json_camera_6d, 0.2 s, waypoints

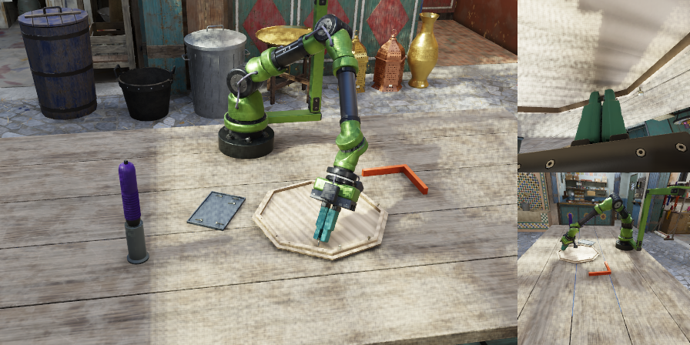R 142 142 1225, -31 95 -4, 85 26 -46, 6. Camera 1527, 1 -87 -50
{"arm": {"position": [0.142, 0.142, 1.225], "rotation": [0.423, 0.174, 0.889, 0.851, 0.261, -0.456], "gripper": 0.006}}

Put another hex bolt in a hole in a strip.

{"arm": {"position": [0.142, 0.145, 1.227], "rotation": [0.423, 0.173, 0.889, 0.851, 0.261, -0.456], "gripper": 0.000}}
